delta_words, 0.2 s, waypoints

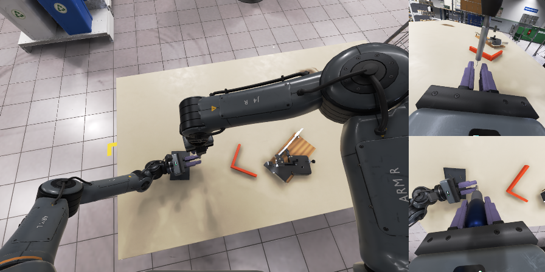R -21 634 192, 0 100 1, 97 0 26, 35. L -31 803 188, 96 11 26, 26 0 -97, 17. Base. Head 0 69. Camera 859, 0 93 36, 100 0 0

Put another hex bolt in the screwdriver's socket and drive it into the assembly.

R right 1 up 16 near 1 tipaway 0 close 35 L right 0 E500500
